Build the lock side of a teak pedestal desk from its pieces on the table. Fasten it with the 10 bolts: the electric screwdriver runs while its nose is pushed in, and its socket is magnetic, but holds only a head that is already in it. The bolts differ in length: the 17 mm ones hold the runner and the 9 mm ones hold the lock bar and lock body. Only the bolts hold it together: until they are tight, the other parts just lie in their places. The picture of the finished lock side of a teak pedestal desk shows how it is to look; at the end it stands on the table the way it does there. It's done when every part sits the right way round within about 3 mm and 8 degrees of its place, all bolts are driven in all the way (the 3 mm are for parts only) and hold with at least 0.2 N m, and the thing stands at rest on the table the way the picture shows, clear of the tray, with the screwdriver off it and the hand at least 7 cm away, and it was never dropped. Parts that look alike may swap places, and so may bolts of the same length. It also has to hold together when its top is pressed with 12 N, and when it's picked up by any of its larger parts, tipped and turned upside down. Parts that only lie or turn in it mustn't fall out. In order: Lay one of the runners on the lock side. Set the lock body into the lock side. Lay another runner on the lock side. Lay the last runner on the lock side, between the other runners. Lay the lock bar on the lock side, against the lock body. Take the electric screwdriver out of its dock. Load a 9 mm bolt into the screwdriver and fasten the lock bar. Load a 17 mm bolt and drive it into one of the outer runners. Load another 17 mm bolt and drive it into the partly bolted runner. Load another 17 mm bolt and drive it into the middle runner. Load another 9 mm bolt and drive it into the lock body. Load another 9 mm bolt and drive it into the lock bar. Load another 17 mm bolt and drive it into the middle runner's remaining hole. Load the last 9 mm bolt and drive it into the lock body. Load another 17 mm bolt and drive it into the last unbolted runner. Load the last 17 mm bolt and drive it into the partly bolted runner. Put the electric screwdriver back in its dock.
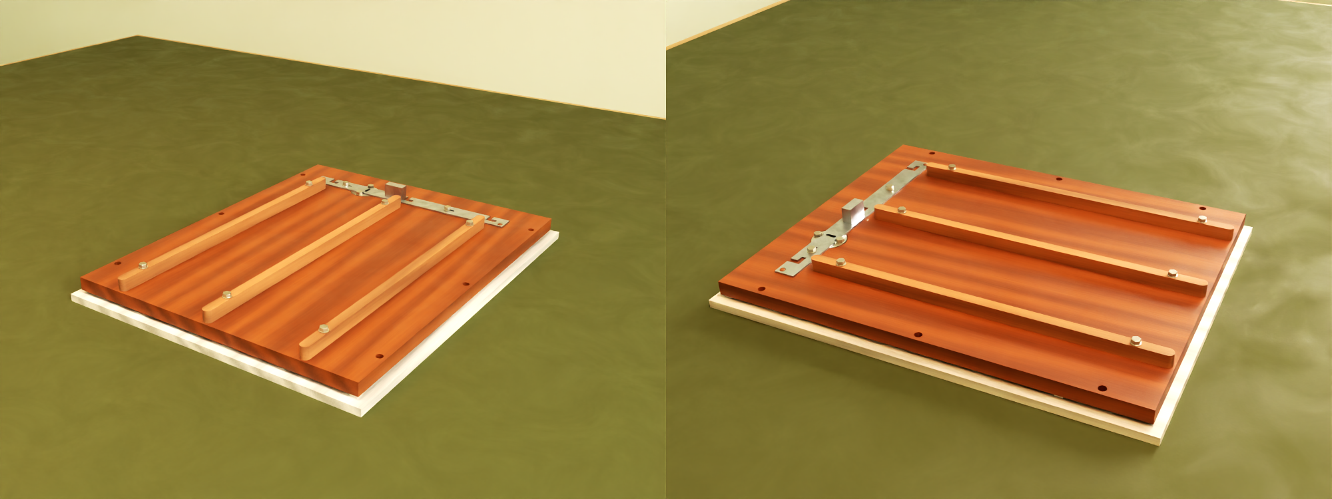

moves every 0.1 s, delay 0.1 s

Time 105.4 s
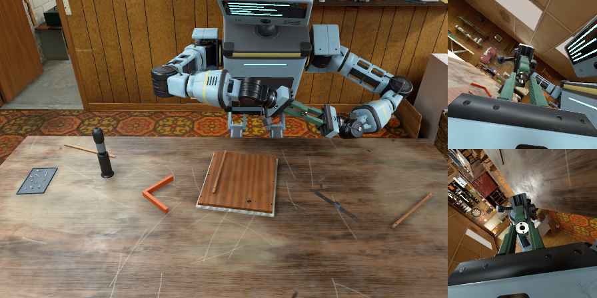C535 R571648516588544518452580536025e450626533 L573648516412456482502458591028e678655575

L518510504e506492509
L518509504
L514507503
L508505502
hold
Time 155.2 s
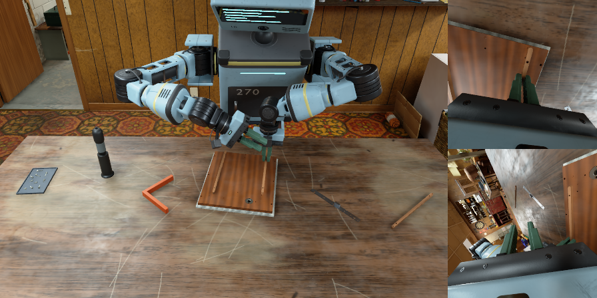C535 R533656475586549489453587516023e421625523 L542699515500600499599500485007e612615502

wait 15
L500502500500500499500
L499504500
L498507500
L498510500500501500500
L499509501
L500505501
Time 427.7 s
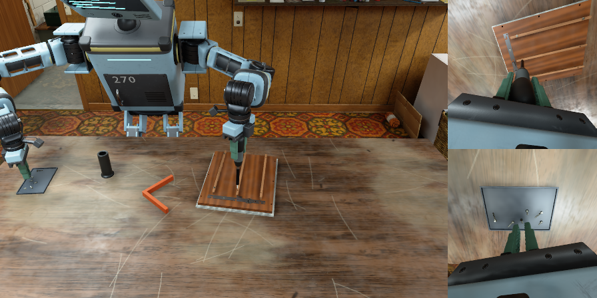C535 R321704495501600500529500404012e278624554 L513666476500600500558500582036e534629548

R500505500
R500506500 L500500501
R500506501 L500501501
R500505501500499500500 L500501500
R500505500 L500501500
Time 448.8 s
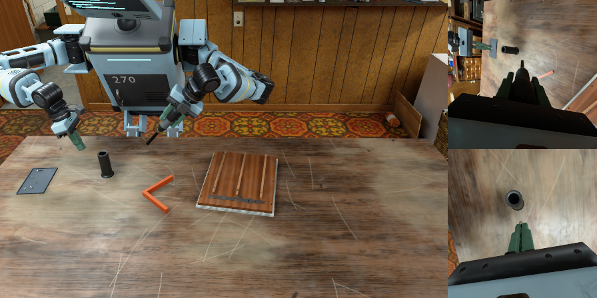C535 R380678505534594497504496400002e292619539 L450650504433574507574568497036e534643552

R552500506501506492500 L486500505
R551498506501505492500 L493501502499501502500
R548498506501505492500
R545498506501504492500 L500500500
R540499505501504493500e525504487
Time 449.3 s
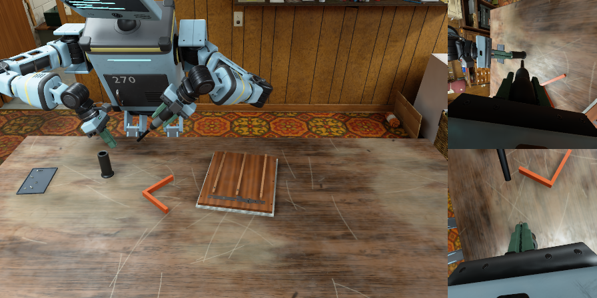C535 R407678508547588496494498400002e307622529 L446651505430571507571570493036e533645551

R533500503501503495500 L500500500
R523500502501502496500
R513500502
R505500501
hold
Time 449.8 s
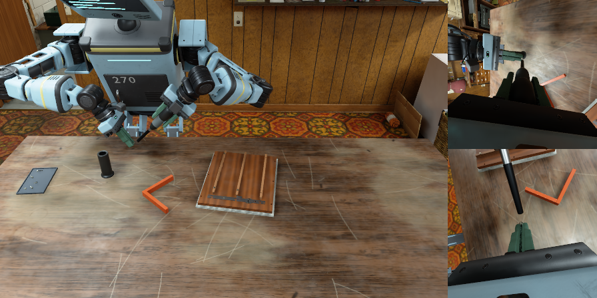C535 R418678510552585495490500400002e314624526 L446651505430571507571570493036e533645551

hold
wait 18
R501499499
R503498498
R505496497
R506494497
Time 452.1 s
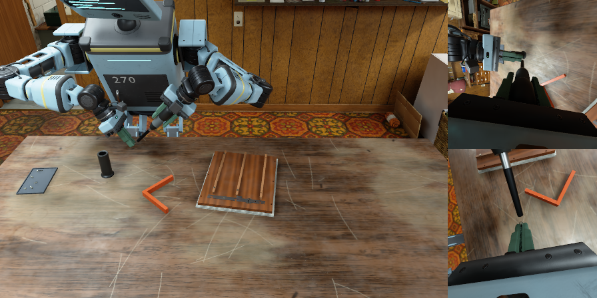C535 R419677509552585495490500400002e315623525 L446651505430571507571570493036e533645551

R506493497
R504494498
R503495499
R503496500
R503496499
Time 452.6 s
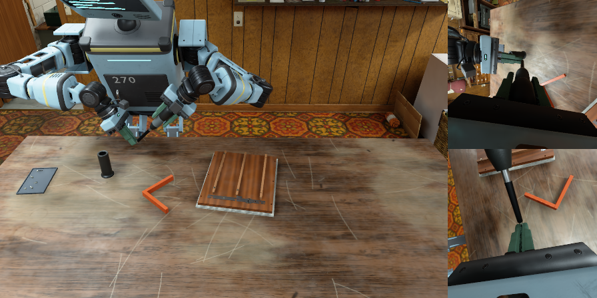C535 R421675508551586495490501400002e318622524 L446651505430571507571570493036e533645551

R504495500
R504495500
R505495501
R505495501
R505495500
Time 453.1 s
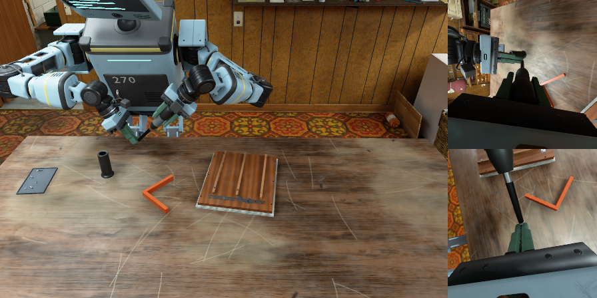C535 R423674508551586495490501400002e319621524 L446650505430571507571571493036e533645551

R504495499
hold
R503496499
hold
R502498500
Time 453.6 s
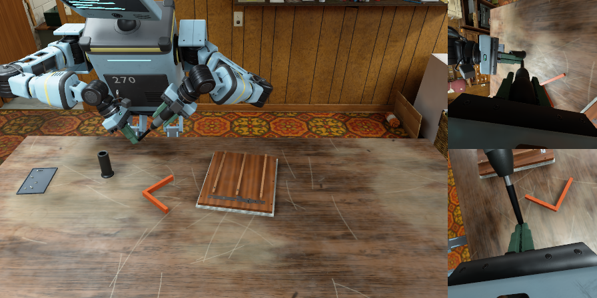C535 R423673508551586495490501400002e319621524 L446650505430571507571570493036e533645551

R500500501
R498501501
R499500500
hold
R501499500
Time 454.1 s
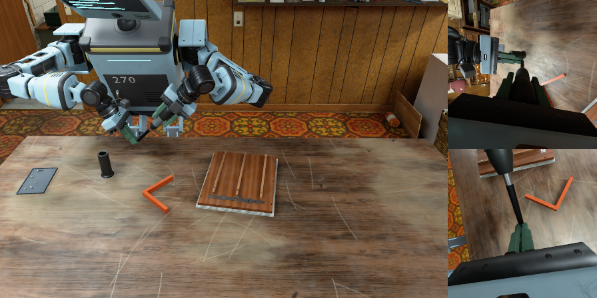C535 R422674508552586495490501400002e318622524 L446651505430571507571570493036e533645551

hold
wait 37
R501500500500500499514
R501500500500500499505
R501499499500500499503
R499500500
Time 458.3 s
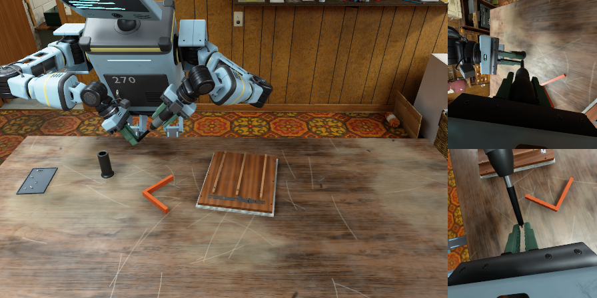C535 R423674508552585496490501400010e318622524 L446651505430571507571570493036e533645551

R498500500 L501498500
R495501500 L504497500
R489501500500500501500 L508495499501500499500
R481501500500500502503 L516494495501499497500
R472501498500500504500e481493508 L524495490502497495500
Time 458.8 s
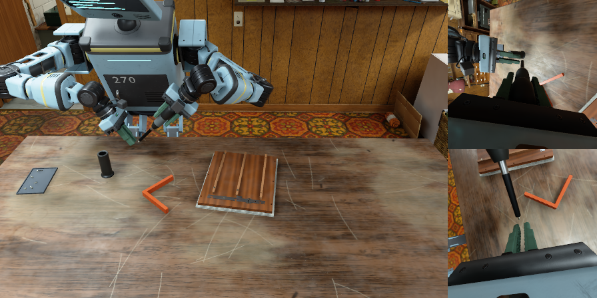C535 R416675508551586495490500400012e314622526 L451649504432573507573568495036e534643551

R463500495500499506500 L533500485503496492500
R457499494500498506500 L540505480503495489500
R454501493500499507500 L545508476503493487500
R452501492500499507500 L547510475503492486500
R449501492500498508503e473493518 L548510474503492486500
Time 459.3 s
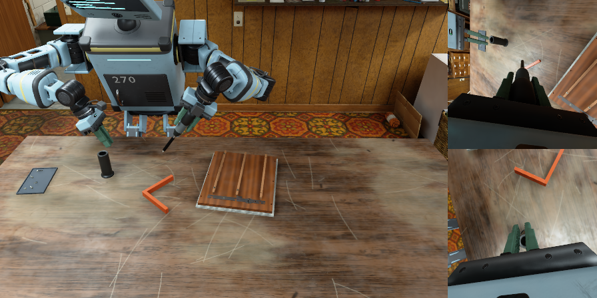C535 R391675504540592496493499400013e300619533 L474653492449586505586550508036e536638551

R447501492500498508500 L548508473503492486500
R447501492500498508496 L547508473502492486500
R448501492501499508495 L547508474502491486500e496486493
R451501492501499508500 L547509475501491485500e497481494
R452500491500498508500 L548509475500491485500
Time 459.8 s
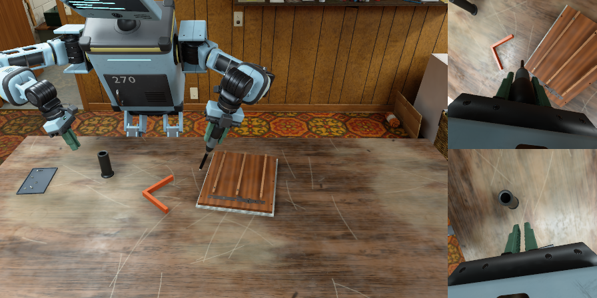C535 R363675499526596497496498400010e287617544 L500658478473596503594526524036e534631548

R450500491500498508500 L549509475500491486500
R449502491501499508500 L548509474500491486500
R451506491501499508500 L545509477500492486500
R454512492501498508500 L539510480499493488500
R462521495500498508500e494502507 L530511485499494491500
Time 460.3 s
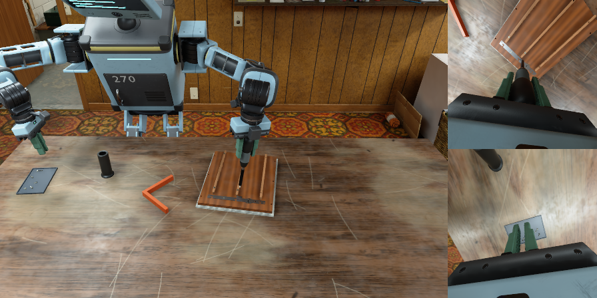C535 R339678495514599499499499400010e280617552 L522663467494600501592506538036e529626542

R470529496500498508500 L520511489499496493500e495498494
R477535497500499507500 L510508494499498496500
R482537498500499506500 L503504496
R486532499501499505500
R492522499
